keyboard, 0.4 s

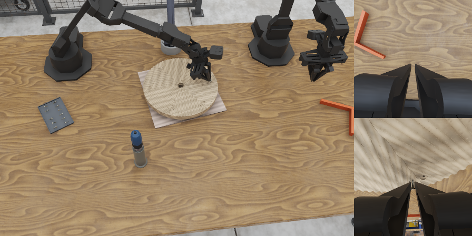R 154 920 796, 53 84 -13, 24 0 97, 6. L 504 789 691, 1 100 -9, -99 0 -10, 6. Camera 1744, 2 84 55, 100 -2 0

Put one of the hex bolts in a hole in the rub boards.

R> f4 x6
